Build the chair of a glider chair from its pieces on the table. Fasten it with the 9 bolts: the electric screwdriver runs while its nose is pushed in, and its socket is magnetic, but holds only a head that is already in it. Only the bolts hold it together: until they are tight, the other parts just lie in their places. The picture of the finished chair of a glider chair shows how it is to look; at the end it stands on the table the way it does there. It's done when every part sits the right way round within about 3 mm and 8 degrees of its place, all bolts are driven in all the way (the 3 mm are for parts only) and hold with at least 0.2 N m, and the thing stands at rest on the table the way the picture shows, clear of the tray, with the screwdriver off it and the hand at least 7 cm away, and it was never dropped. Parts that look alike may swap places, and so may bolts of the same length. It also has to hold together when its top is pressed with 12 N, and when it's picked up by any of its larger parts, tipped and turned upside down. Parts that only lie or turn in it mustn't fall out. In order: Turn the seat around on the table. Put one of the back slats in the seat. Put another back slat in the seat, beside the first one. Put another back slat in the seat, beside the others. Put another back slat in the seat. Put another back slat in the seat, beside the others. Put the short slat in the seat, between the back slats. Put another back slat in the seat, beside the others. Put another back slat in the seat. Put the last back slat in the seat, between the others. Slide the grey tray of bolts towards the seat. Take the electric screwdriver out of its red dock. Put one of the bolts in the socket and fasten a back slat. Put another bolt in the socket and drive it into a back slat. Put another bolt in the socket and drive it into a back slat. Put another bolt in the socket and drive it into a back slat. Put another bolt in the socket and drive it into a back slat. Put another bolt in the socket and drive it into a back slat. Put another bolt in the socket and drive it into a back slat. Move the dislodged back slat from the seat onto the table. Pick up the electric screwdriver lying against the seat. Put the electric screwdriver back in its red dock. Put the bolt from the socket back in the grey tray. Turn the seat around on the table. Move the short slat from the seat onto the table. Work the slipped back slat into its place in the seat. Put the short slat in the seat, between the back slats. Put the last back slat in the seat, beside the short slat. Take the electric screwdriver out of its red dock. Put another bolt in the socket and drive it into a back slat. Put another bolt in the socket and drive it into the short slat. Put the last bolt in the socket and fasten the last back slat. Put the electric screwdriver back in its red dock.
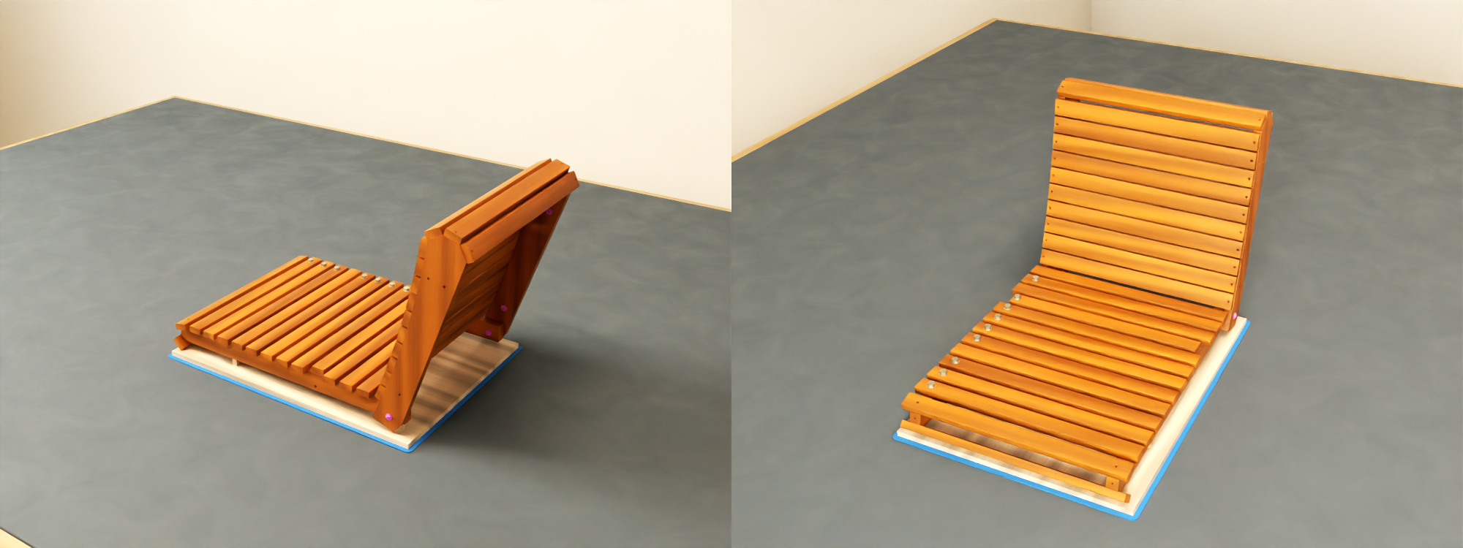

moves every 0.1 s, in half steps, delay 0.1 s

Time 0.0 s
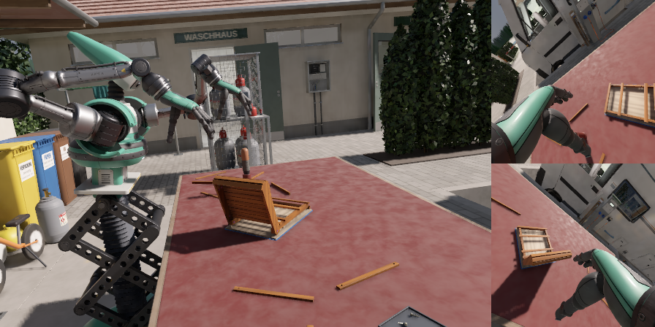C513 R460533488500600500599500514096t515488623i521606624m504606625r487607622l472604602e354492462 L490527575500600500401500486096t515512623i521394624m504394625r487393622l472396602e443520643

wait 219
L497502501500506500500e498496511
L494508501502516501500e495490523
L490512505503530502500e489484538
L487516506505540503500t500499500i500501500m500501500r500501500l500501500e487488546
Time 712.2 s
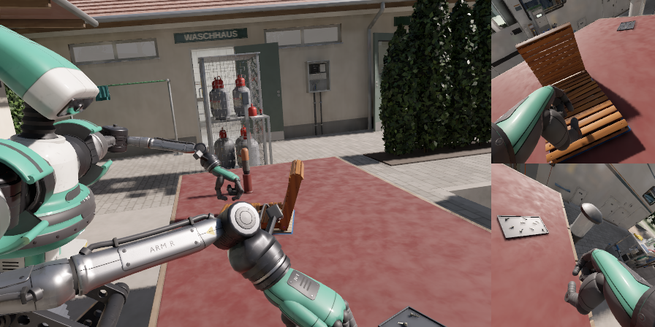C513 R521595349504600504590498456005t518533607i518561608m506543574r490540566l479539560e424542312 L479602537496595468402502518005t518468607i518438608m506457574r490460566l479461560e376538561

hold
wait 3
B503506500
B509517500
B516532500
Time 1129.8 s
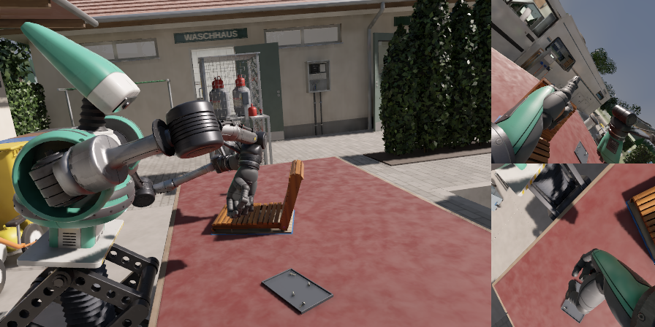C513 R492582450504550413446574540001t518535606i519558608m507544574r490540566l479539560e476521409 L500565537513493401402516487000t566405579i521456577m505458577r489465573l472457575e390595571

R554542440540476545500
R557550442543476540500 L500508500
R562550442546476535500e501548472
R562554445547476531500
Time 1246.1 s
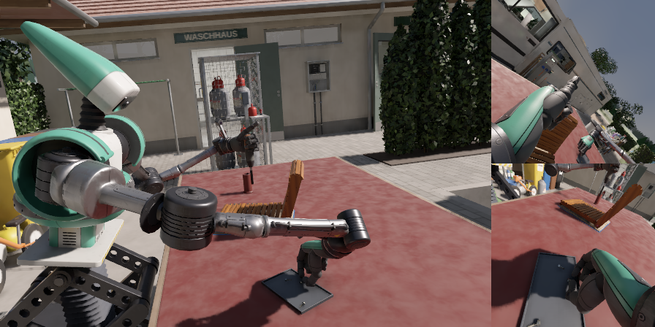C513 R527620431468595500484494599000t517536606i518558608m506543574r490540566l479539559e472556389 L502551557513495401402516486000t565404579i521460574m505459576r489465572l472457575e396587579

R500506500
R500504500
R498504499
R498504499
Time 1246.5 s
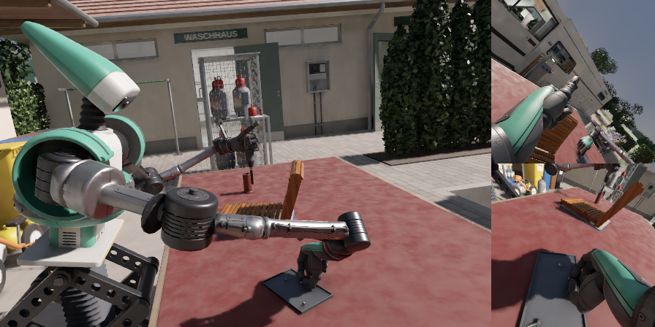C513 R527621431468595500484494599000t517536606i518558608m506543574r490540566l479539559e472556390 L502551557513495401402516486000t565404579i521460574m505459576r489465572l472457575e396587579

R498504499
R500500500
hold
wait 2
R498498499
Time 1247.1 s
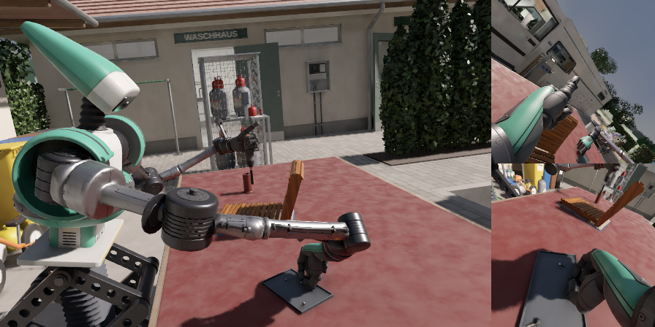C513 R527621431468595500484494599000t518536606i518558608m506543574r490540566l479539559e472557391 L502551557513495401402516486000t565404579i521460574m505459576r489465572l472457575e396587579

hold
Rt500499501
R499500502
R499502502
R498504499t500500499i500499499
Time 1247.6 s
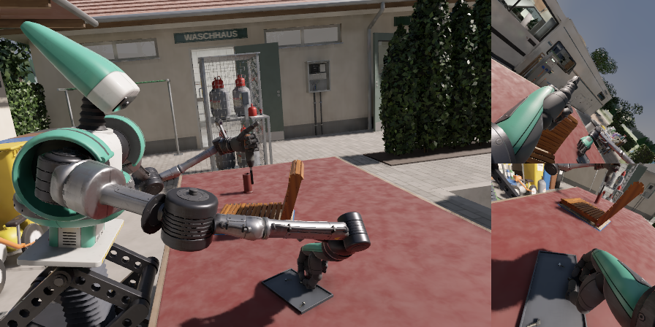C513 R527621431468595500484494599000t518535607i518558608m506543574r490540566l479539559e472557390 L502551557513495401402516486000t565404579i521460574m505459576r489465572l472457575e396587579

R498506499t500503498i500497498m500500499r500500498l500500499
Rt500505497i501495497m500500497r500500497l501500497
R500506500t501505498i501495498
Rm500500497r500500497
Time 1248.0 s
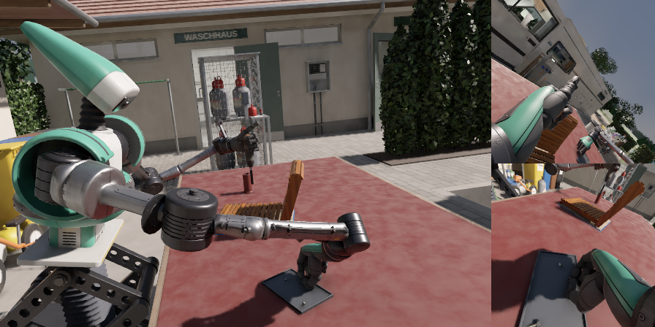C513 R527622431468595500484494598000t518539604i519556606m506543572r490540564l479539557e472557391 L502551557513495401402516486000t565404579i521460574m505459576r489465572l472457575e396587579

Rm500500497r500500497l500500498
Rt500500501i500500501m500500497l500500498
R498504499t500501500i500499501m500500497r500500497l500500498
R498502499t500502500m500500497l500501498
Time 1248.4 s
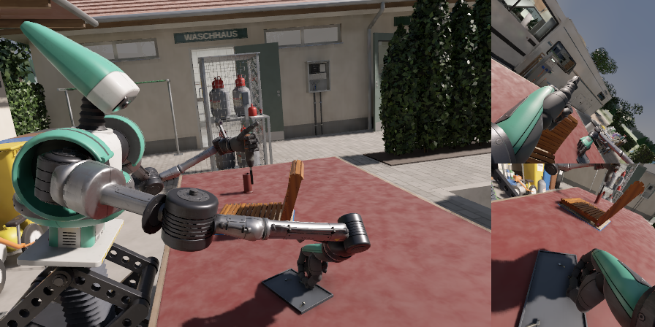C513 R527622431468595501484494598000t518540604i520553605m506543568r490540561l479539555e472557391 L502551557513495401402516486000t565404579i521460574m505459576r489465572l472457575e396587579

R498500499t500503499i500498500r500501498l500501498
R498496499i500498500m500501498r500501498
R498490499t500504499i500497500m500501498r500501498l500501498
R500486500m500501498r500501498
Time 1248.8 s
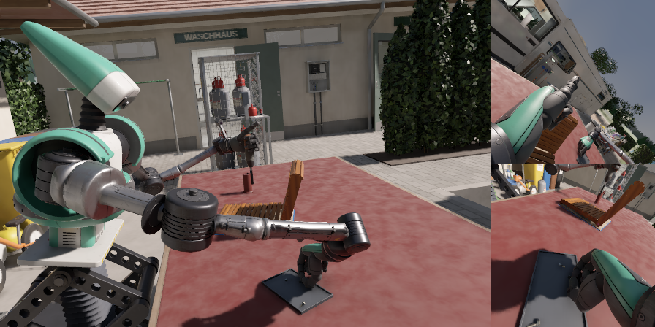C513 R527621431468595500484494599000t518541604i519553606m506544565r490541558l479541552e472557390 L502551557513495401402516486000t565404579i521460574m505459576r489465572l472457575e396587579

R500482500m500501498
R500482500t501504498i501496499r500501499l500501499
R498504499r500501499
hold
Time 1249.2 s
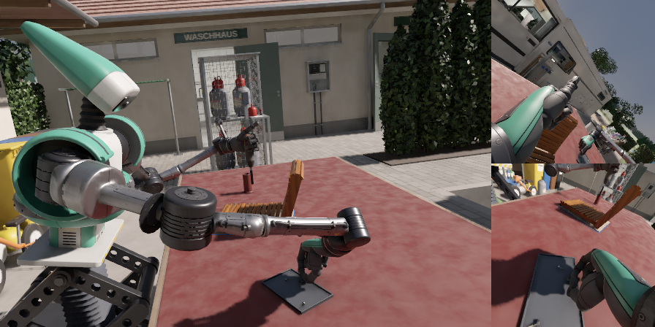C513 R527618431468595500484494599000t518541605i520552606m506545563r490542557l478542551e472556389 L502551557513495401402516486000t565404579i521460574m505459576r489465572l472457575e396587579

Rt500505498r499501499
Ri500496498
R500498500
hold
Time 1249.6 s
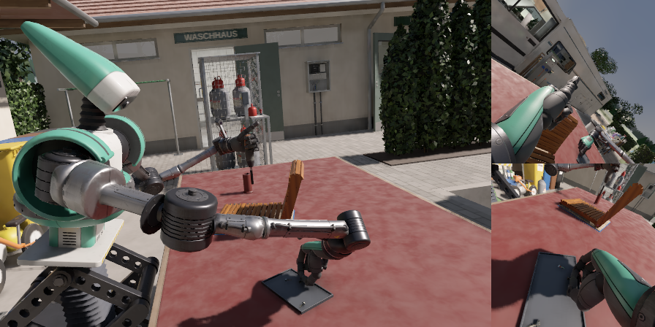C513 R527620431468595500484494599000t518541606i519552607m506545563r490543556l478542551e472556390 L502551557513495401402516486000t565404579i521460574m505459576r489465572l472457575e396587579

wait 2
R498498499
R498492499t500502498i500499499m500500502r500499502l501499502
R501484498t500498500i499503500m500499507r500499504l501497504
R509480501t500495501i499506501m500500507r501498508l500498505
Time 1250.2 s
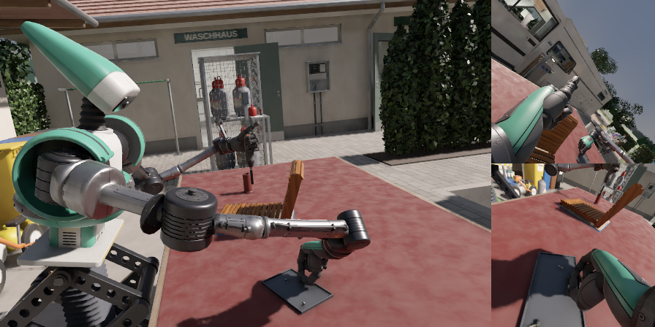C513 R527620431468595500484494599000t517541606i519552607m506545563r490542556l478542551e472556390 L502551557513495401402516486000t565404579i521460574m505459576r489465572l472457575e396587579

R515480503t500495501m500499505l500499504
R520480506m500500502r500500504l500500502
R519480503m500500502r500500502l500500502
Rm500500502r500500502
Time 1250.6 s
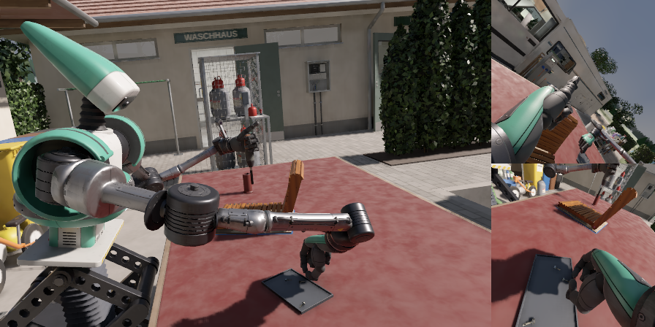C513 R530616431468595500484494599000t517536606i518558608m506544570r490541564l478540556e473555393 L502551557513495401402516486000t565404579i521460574m505459576r489465572l472457575e396587579

R503494499m500500502l500500502
Rm500500502l501499502
Rm500500502
Rm500500502
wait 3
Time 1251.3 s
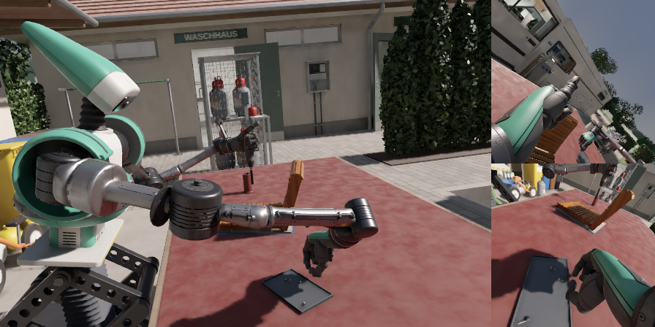C513 R531614431468595500484494599000t517536606i518558608m506544574r490540566l479539559e474554396 L502551557513495401402516486000t565404579i521460574m505459576r489465572l472457575e396587579

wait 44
R496502499498490499500
R488504500494476498500
R486506500492468497500
R484508499492466497500
R484512499494474498500
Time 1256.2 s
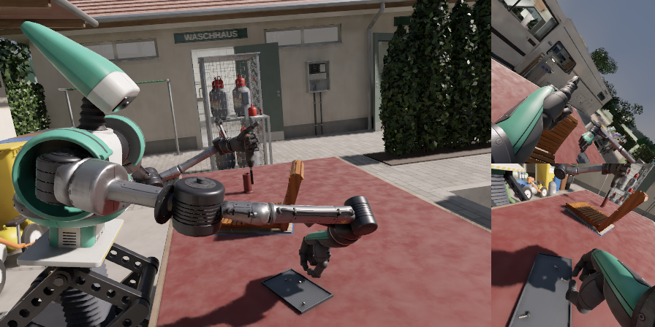C513 R529615431470595493471497596000t517536606i518558608m506544574r490540566l479539559e475554399 L502551557513495401402516486000t565404579i521460574m505459576r489465572l472457575e396587579

R484518499
R488518497
R495516497
hold
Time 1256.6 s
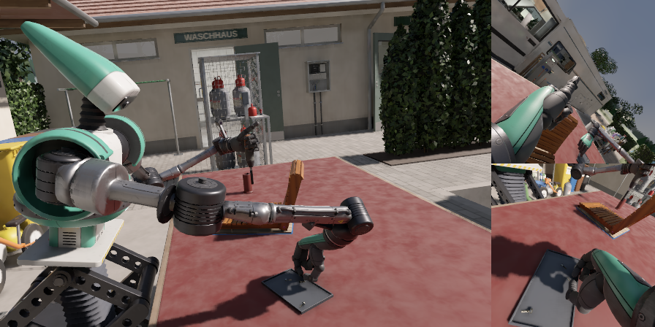C513 R527619431471595487460500592000t517536606i518558608m506544574r490540566l479539559e475555400 L502551557513495401402516486000t565404579i521460574m505459576r489465572l472457575e396587579

R499504502
hold
hold
hold
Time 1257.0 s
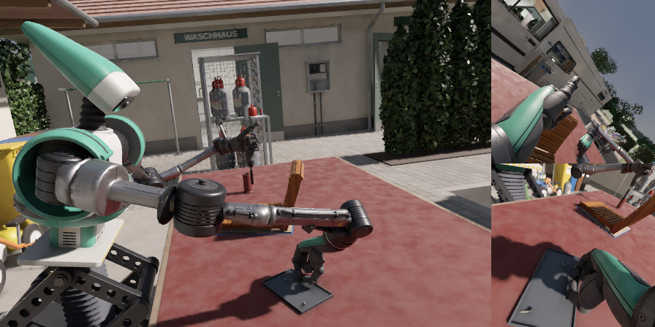C513 R527620431471595487460500592000t517536606i518558608m506544574r490540566l479539559e475555401 L502551557513495401402516486000t565404579i521460574m505459576r489465572l472457575e396587579

hold
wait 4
R501502498
R501504498
R500506500
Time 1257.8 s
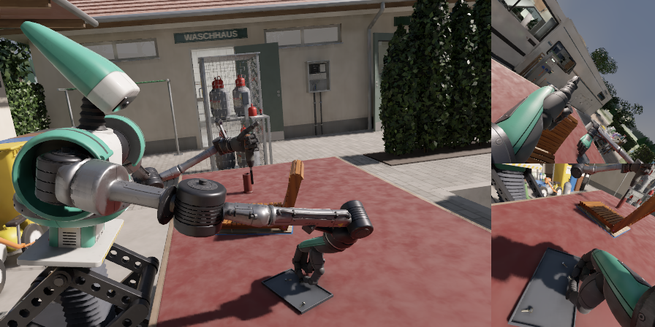C513 R527620431471595488460500592000t517536606i518558608m506544574r490540566l479539559e475555401 L502551557513495401402516486000t565404579i521460574m505459576r489465572l472457575e396587579

R500506500
hold
R499504502
hold
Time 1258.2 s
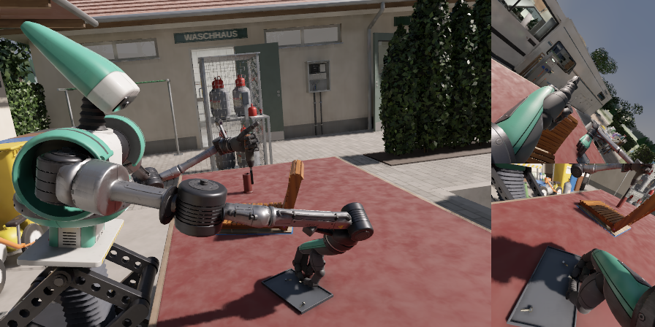C513 R527621431471595487460500592000t517536606i518558608m506544574r490540566l479539559e475556403 L502551557513495401402516486000t565404579i521460574m505459576r489465572l472457575e396587579

R498504499
R498498499
hold
hold
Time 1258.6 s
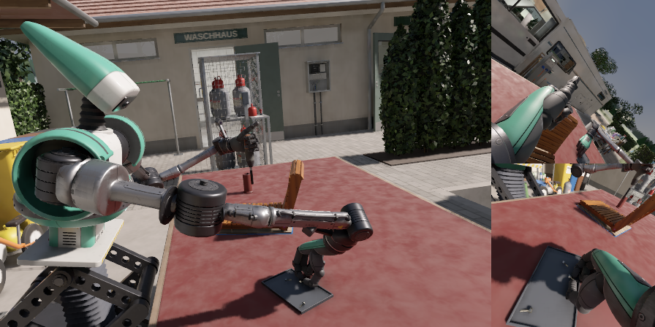C513 R527621431471595487460500592000t517536606i518558608m506544574r490540566l479539559e475556403 L502551557513495401402516486000t565404579i521460574m505459576r489465572l472457575e396587579

R500500500
hold
hold
hold
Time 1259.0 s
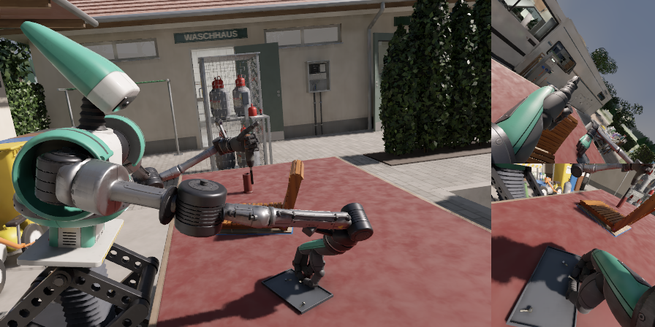C513 R527621431471595488460500592000t517536606i518558608m506544574r490540566l479539559e475556403 L502551557513495401402516486000t565404579i521460574m505459576r489465572l472457575e396587579

R498502499
R498504499t500499500
Rt500502499i500498499m500500499
R498506499t501504498i501495498m500500497r500500497l500501498
Rt501506498i501494498l501500497
Rm500500497
R501504498m500500497r500500497l501500498
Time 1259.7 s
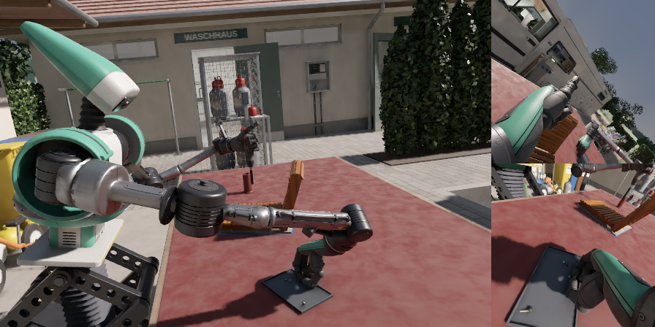C513 R527622431471595488460500592000t518540604i519554606m507544571r490540563l479539557e475556403 L502551557513495401402516486000t565404579i521460574m505459576r489465572l472457575e396587579

R501502498t500503499i500497499m500500497l500500498
R501500498m500500497r500500497l500500498
R501496498t500503499m500500497r500500497l500500498
R500490500t500504499i501496499m500500497l500501498
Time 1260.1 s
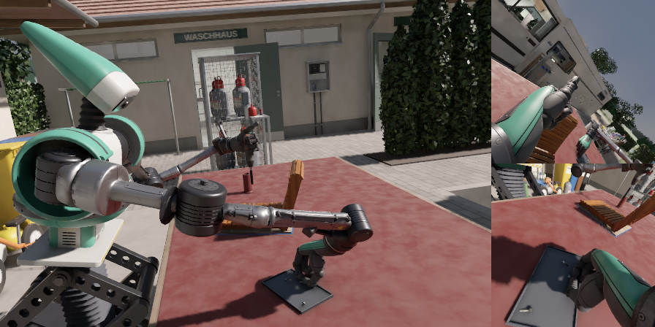C513 R527622431471595488460500592000t518540604i519554606m507544568r491540561l479539555e475556404 L502551557513495401402516486000t565404579i521460574m505459576r489465572l472457575e396587579

R498486499m500500497r499501497l500501498
R498482499m500500497l500501498
R498482499t500505498i501495498m500501498
R500482500r500501499l500501499
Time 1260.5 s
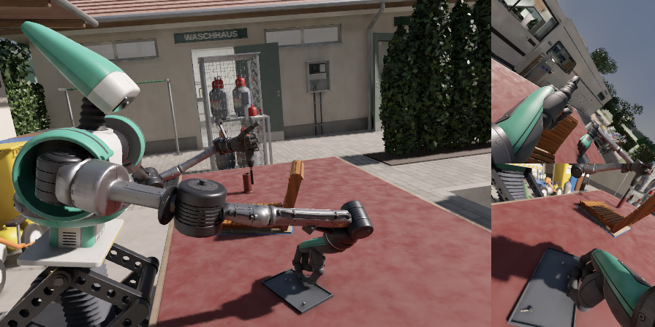C513 R527620431472595487460500592000t518540605i520553607m507544564r490541558l479540552e475556401 L502551557513495401402516486000t565404579i521460574m505459576r489465572l472457575e396587579

R498486499m500501499
Ri500495497r500501499l500501499
Rr500501499
hold
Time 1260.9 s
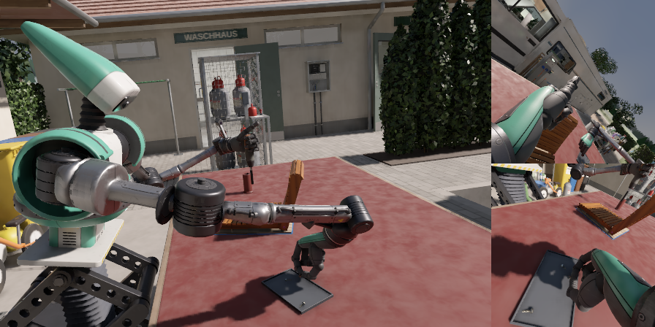C513 R527617431472595487460500592000t518540606i520553607m507545563r490542557l478541551e475555399 L502551557513495401402516486000t565404579i521460574m505459576r489465572l472457575e396587579

Rr500501499
hold
hold
hold
hold
hold
hold
hold
hold
hold
hold
hold
hold
hold
hold
hold
hold
hold
Rt501505497
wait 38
R500498500t501506497i501494496
R499488502501500503500t502511494i502489493m500500501r500500501l500500501 L493494488500502500500
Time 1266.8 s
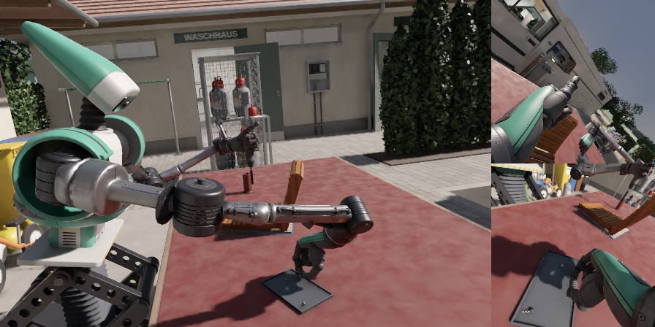C513 R527617431471595487460500592000t518540606i519553607m507545562r490543556l478542551e475555400 L502551557513495401402516486000t565404579i521460574m505459576r489465572l472457575e396587579

R495474504499502504500t503517489i504485488 L489490473497504498500
R484466513497508512500 L480486454494508498500
R470466524493516522500t503517489i503483488 L474480438491510496500
R457470536490524534500r500500499l500500499 L467476423489512495500
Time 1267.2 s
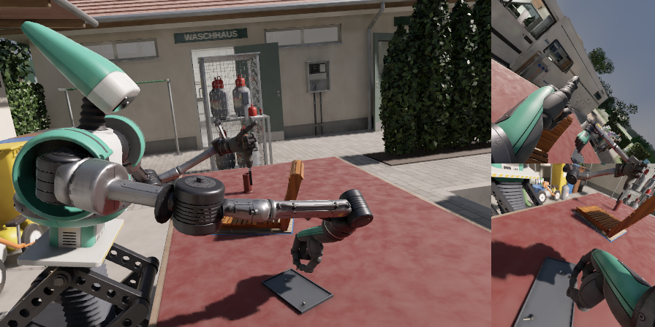C513 R525612433466593487464499593000t518541606i519553607m507545563r490543557l478542552e475553399 L500549550509492401402516489000t565404579i521460574m505459576r489465572l472457575e395589577

R449472545489528543500i504484488m500500499 L462474415487514494500
R443476551488530547500 L458472410486516496500
R440476552487532549500e493512481 L458470408484518495500e488522475
R438476550485534548500 L458472403484518495500
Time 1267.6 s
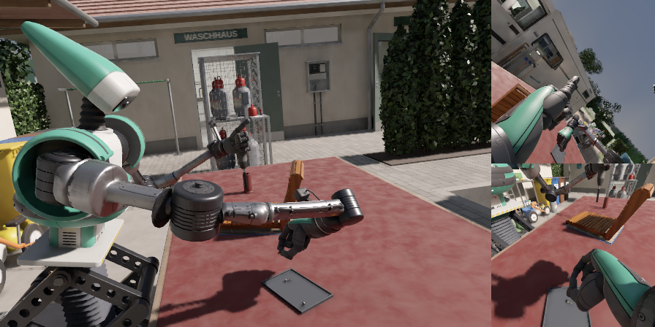C513 R514607442438578490482499598000t518541606i519553608m507545563r490543556l478542551e474555397 L492543534499482402402519497000t565404579i521460574m505459576r489465572l472457575e393594572

R438476550485534548500 L458472403486516493500
R438478550487534549500 L458472403486516493500
R438478550486534551500 L457472405484516495500
R438478548487534549500 L456472407484516495500i500500496e503518471
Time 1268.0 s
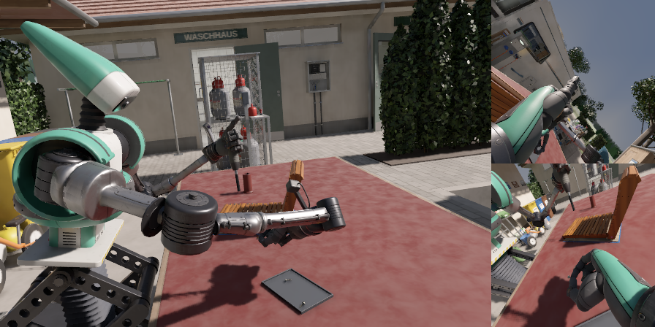C513 R500601453415553500504507600000t518541606i519553608m507545562r490543556l478542551e471558391 L483538514487471405403524506000t565404579i521460574m505459576r489465572l472457575e392598566

R438478548487534549500 L456472407484516495500
R441480543488532544500 L457472409487516494500
R445480540487528542500e467526459 L460474414487516494500
R451484535490526537500 L467484423489512495500
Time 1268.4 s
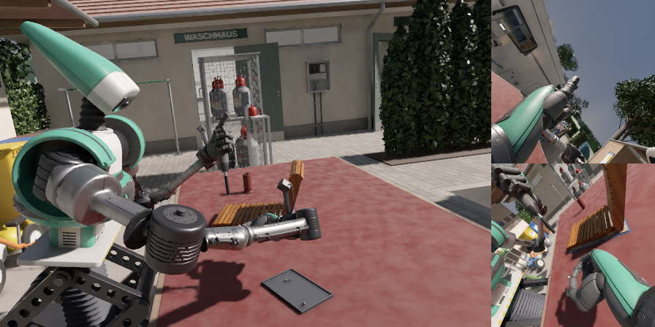C513 R488596462404524516521521596000t518541606i519553608m507545562r490543556l478542551e466562382 L474532496475462411405528514000t565404579i521460574m505459576r489465572l472457575e393603559

R456486531491522532500e469526468 L474494430491510496500
R462486525491520528500 L482508443494508498500
R466488523492516523500 L491520456
R474490519495514518500e478512483 L497526472498502499500
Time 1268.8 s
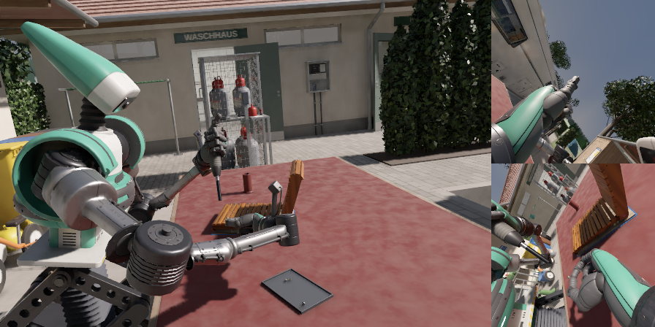C513 R479592469404505529529532590000t518541606i519553608m507545562r490543556l478542551e460566376 L469532483469456416407531519000t565404579i521460574m505459576r489465572l472457575e394606552

R480494516496510514500 L499524483
R487496508499506509500 L499516490501500498500
hold
L500500500
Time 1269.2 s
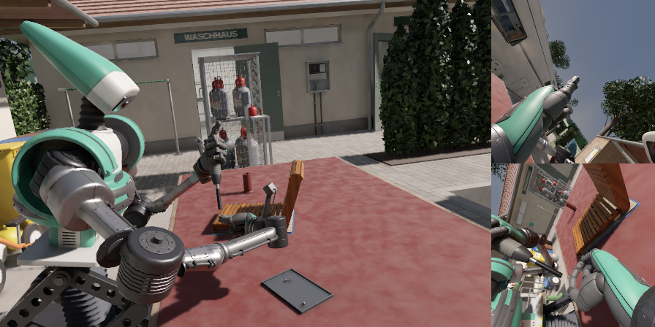C513 R476591472406497535531537588000t518541606i519553608m507545562r490543556l478542551e457568373 L469536480468456416407532519000t565404579i521460574m505459576r489465572l472457575e392607548

R500500500
hold
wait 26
R498498499498504499500
R498498499499510494500
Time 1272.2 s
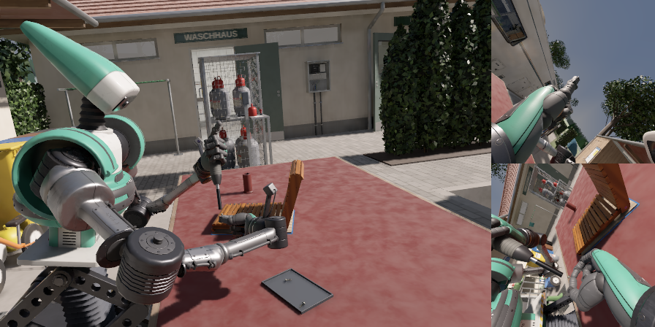C513 R476591472406497535532537588000t518541606i519553608m507545562r490543556l478542551e457568373 L469536480468456416407531519000t565404579i521460574m505459576r489465572l472457575e392607548

R497498498500518493500
R497496498502524489500
R498496496500526488500
R498496499502528487500
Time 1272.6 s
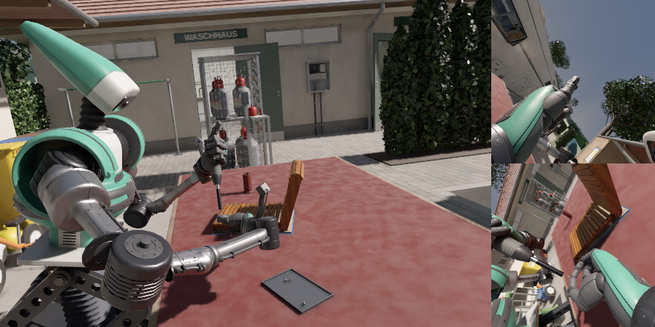C513 R476590472412503547545534583000t518541606i519553608m507545562r490543556l478542551e453567368 L469536480468456416407532519000t565404579i521460574m505459576r489465572l472457575e392607548

R497498498502530487500
R497496498502532487500
R497496498502534487500
R497496498503534485500
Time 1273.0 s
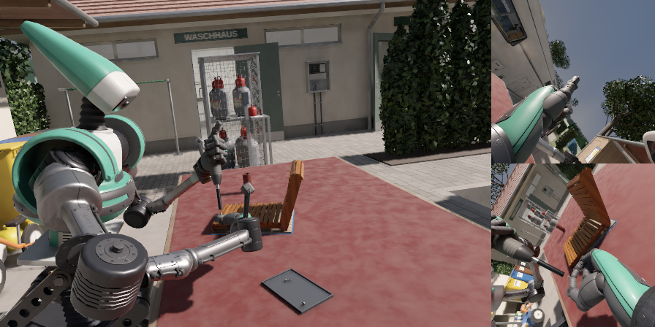C513 R476590472424510564564529572000t518541606i519553608m507545562r490543556l478542551e446564360 L469536480468456416407532519000t565404579i521460574m505459576r489465572l472457575e392607548

R497496498503534485500
R497496498503532485500
R496496499503532485500
R496496499502532487500
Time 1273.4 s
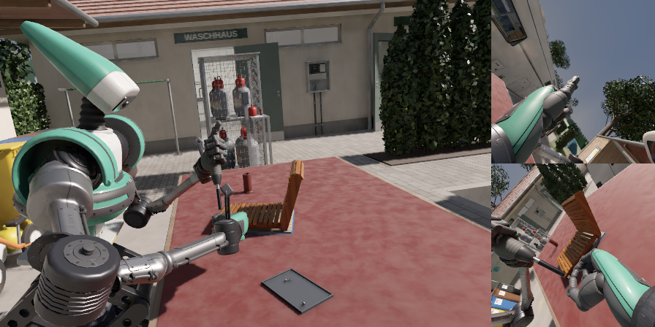C513 R476590473444517581583518553000t518541606i519553608m507545562r490543556l478542551e436560353 L469536480468456416407532519000t565404579i521460574m505459576r489465572l472457575e392607548

R496498499502530487500
R497498501502528487500
R497498501500526488500
R497498501502526489500
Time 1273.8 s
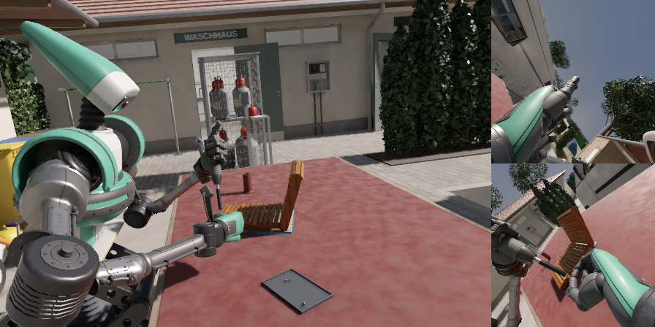C513 R476590473461520590592511538000t518541606i519553608m507545562r490543556l478542551e432559350 L469536480468456416407532519000t565404579i521460574m505459576r489465572l472457575e392607548

R497498501501520491500
R497500501502512494500
R500498500
hold
